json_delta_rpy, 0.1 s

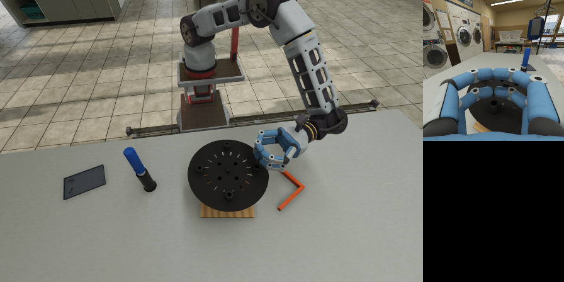R 965 103 235, 35 -94 -5, -94 -35 -1, 0, tips 18 -7 130, 18 7 129, -18 9 130, -18 -9 130. Base. Camera 1235 -47 672, -62 6 -78, 13 99 -3

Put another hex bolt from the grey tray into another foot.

{"arm": {"position": {"x": 0.2, "y": 0.0, "z": -6.0}}}
